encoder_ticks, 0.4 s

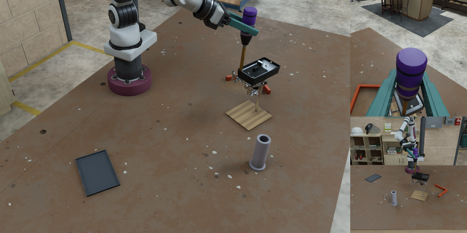R joints 25 5 119 59 66 49, 441 9 343, 67 58 -46, 64 -77 -2, 37. Camera 682 -855 767, -37 66 -66, 87 49 1
2334,2108,3398,2724,2794,2608,37

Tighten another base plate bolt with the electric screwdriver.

2331,2111,3402,2730,2788,2603,27
